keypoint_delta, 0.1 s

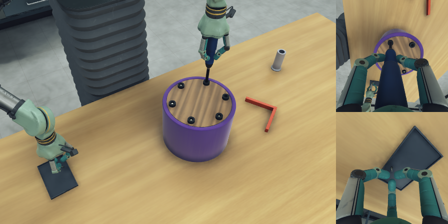R -378 944 572, 0 100 0, -77 0 -64, 11, tips 0 -14 133, 12 7 133, -12 7 132. L 141 645 801, 0 100 -2, 97 -1 -25, 21, tips 0 18 147, 20 -13 147, -12 -6 146. Base. Camera 973, 0 76 65, 100 0 0

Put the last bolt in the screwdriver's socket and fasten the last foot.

R501500500499501499499501499t500500500i500500500m500500500 L501510502484500504513499497t500475485i468520477m528515478 B500500500
